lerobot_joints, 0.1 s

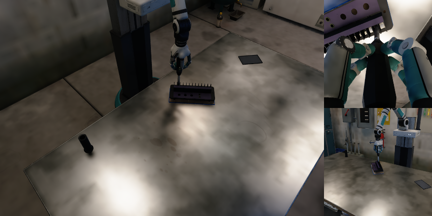R joints 20 39 112 2 31 -166, 511 -158 204, -2 2 -100, -81 59 3, 25, tips 0 -21 144, 20 -7 145, 12 16 145, -13 17 145, -21 -7 145. Torso joints 832. Base. Camera 1103 -917 973, -45 47 -76, 73 69 -1
{"j1.pos": 20.0, "j2.pos": 38.8, "j3.pos": 112.0, "j4.pos": 2.0, "j5.pos": 30.5, "j6.pos": -165.6, "grip.pos": 16, "thumb_x.pos": 0.0, "thumb_y.pos": -21.1, "thumb_z.pos": 144.0, "index_x.pos": 20.4, "index_y.pos": -7.4, "index_z.pos": 144.8, "middle_x.pos": 12.1, "middle_y.pos": 16.2, "middle_z.pos": 145.1, "ring_x.pos": -12.6, "ring_y.pos": 16.7, "ring_z.pos": 144.9, "little_x.pos": -20.8, "little_y.pos": -7.5, "little_z.pos": 144.7, "t1.pos": 832.3, "forward.pos": 0.0, "left.pos": 0.0, "turn_left.pos": 0.0}

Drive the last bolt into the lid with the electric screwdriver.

{"j1.pos": 19.9, "j2.pos": 39.6, "j3.pos": 111.8, "j4.pos": 1.9, "j5.pos": 30.0, "j6.pos": -165.5, "grip.pos": 7, "thumb_x.pos": 1.0, "thumb_y.pos": 5.9, "thumb_z.pos": 125.0, "index_x.pos": -19.6, "index_y.pos": 0.5, "index_z.pos": 111.8, "middle_x.pos": -12.7, "middle_y.pos": -11.9, "middle_z.pos": 117.2, "ring_x.pos": 12.4, "ring_y.pos": -10.2, "ring_z.pos": 117.9, "little_x.pos": 19.1, "little_y.pos": -1.4, "little_z.pos": 113.6, "t1.pos": 832.3, "forward.pos": 0.0, "left.pos": 0.0, "turn_left.pos": 0.0}
